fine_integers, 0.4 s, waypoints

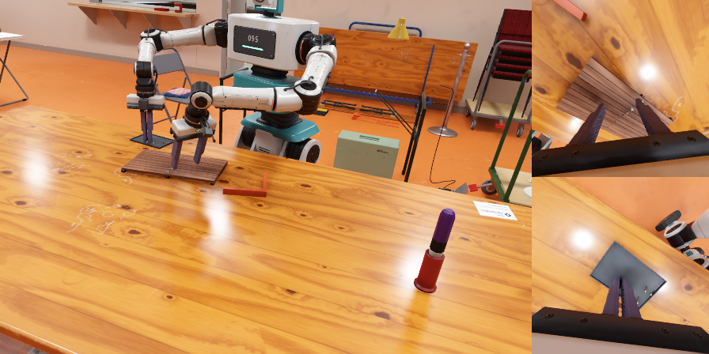R 454 -245 16, 5 4 -100, -67 74 0, 6. L 535 78 50, -6 -37 -93, 99 -17 0, 71. Base. Camera 1262 975 570, -71 -55 -44, -64 77 7
45431,-24546,1575,-11007,28768,353,606,53483,7826,5047,21921,18437,-4228,7079,0,0,0

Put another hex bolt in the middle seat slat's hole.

45527,-24428,3279,-10766,28910,465,0,53504,7818,5037,21925,18443,-4222,7079,-1,-3,-3
